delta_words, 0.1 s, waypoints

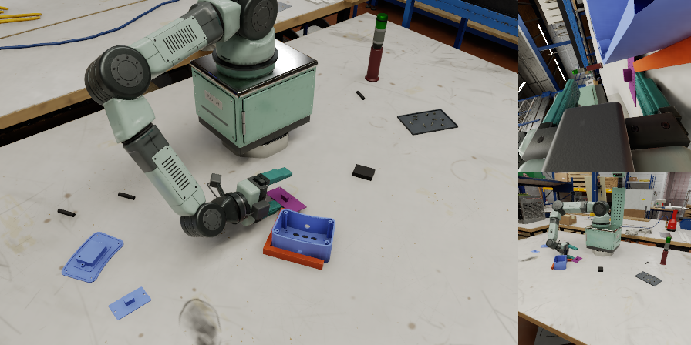R 52 760 833, 75 19 63, -14 98 -13, 80. Camera 816, 0 65 76, 100 0 0

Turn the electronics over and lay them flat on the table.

R left 2 near 2 ccw 1 close 1
